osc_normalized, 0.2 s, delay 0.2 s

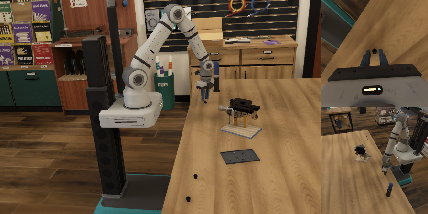R 421 278 35, -6 6 -100, 68 73 0, 24. Base. Camera 529 -1617 758, -19 91 -38, 98 18 -7

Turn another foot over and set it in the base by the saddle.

[0.002, -0.001, -0.036, 0.000, 0.000, 0.000, 0.56, 0.000, 0.000, 0.000]
